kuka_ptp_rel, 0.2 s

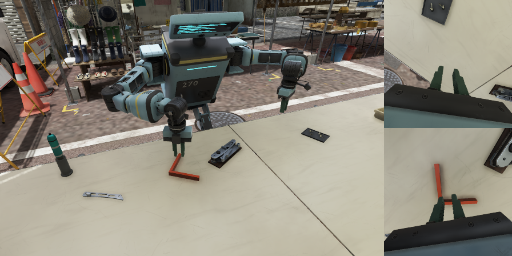R joints 109 44 -79 94 81 -93 -107, 556 -251 845, 1 0 -100, 42 91 0, 19. L joints 116 67 -81 115 90 -94 80, 456 340 893, 0 0 -100, 53 -85 0, 24. Torso joints 355. Base. Camera 1265 -419 1413, -81 26 -52, 32 95 -3

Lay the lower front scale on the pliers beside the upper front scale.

R: PTP_REL {A1 -0.85, A2 4.60, A3 1.60, A4 -1.99, A5 0.16, A6 -0.16, A7 5.12}
